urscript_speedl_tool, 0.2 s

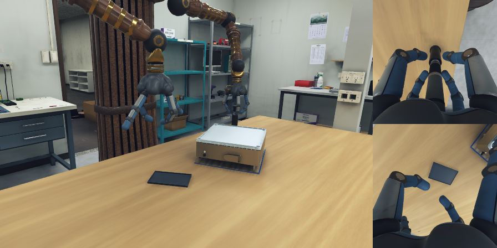R -105 227 894, 0 100 0, 82 0 -57, 40, tips 0 -30 163, 146 0 158, 0 30 163, -146 0 158. L 318 317 1586, 1 100 0, -100 1 -1, 60, tips 0 40 179, 40 0 179, 0 -40 179, -40 0 179. Base. Camera 1198, 0 25 97, 100 -1 0

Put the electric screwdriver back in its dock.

speedl(in_tool([0.002, 0.002, 0.000, 0.00, 0.00, 0.00]), a=5) # right
rq_move(202) # right
set_thumb([0.000, 0.000, 0.000]) # right
set_index([0.000, 0.000, 0.000]) # right
set_middle([0.000, 0.000, 0.000]) # right
set_ring([0.000, 0.000, 0.000]) # right
speedl(in_tool([-0.004, -0.002, -0.091, 0.00, 0.00, 0.00]), a=5) # left
rq_move(165) # left
set_thumb([0.000, 0.010, 0.000]) # left
set_index([0.013, 0.000, 0.000]) # left
set_middle([0.000, -0.010, 0.000]) # left
set_ring([-0.013, 0.000, 0.000]) # left
set_base([0.000, 0.000, 0.00])
